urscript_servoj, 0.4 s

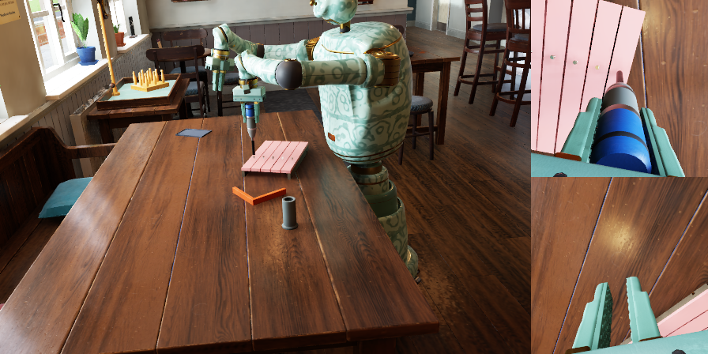R joints 89 59 -56 108 132 -134 -16, 513 -322 269, 21 0 -98, -92 -34 -20, 16. L joints 105 2 -90 87 129 -109 -5, 455 -63 192, 0 0 -100, 81 -58 0, 35. Torso joints 260. Base. Camera 927 1586 683, -27 -88 -39, -94 32 -6
servoj([1.5474, 1.0228, -0.9791, 1.8859, 2.2956, -2.3390, -0.2720]) # right
rq_move(218) # right
servoj([1.8284, 0.0317, -1.5786, 1.5200, 2.2510, -1.9031, -0.0916]) # left
rq_move(175) # left
set_torso([0.260])
set_base([0.000, 0.000, 0.0000])

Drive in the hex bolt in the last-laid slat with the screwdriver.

servoj([1.5467, 1.0220, -0.9789, 1.8844, 2.2947, -2.3388, -0.2731]) # right
servoj([1.8097, 0.0335, -1.5847, 1.5253, 2.2273, -1.8918, -0.0941]) # left
rq_move(198) # left
